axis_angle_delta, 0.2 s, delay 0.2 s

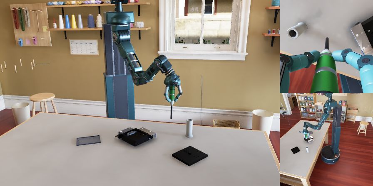R 539 206 1017, 0 0 -100, -59 -80 0, 24, tips 0 -21 151, 18 10 151, -18 10 151. Base. Camera 1959 -369 1548, -92 24 -30, 26 96 -3

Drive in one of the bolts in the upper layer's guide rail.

position: -2.2 -9.6 -1.4; rotation: -0.01 0.04 -1.00 6.9; gripper: 1.0; thumb: 0.0 2.4 -1.4; index: -2.6 -1.9 -2.0; middle: 2.5 -1.9 -1.9
base: 0.0 0.0 0.0
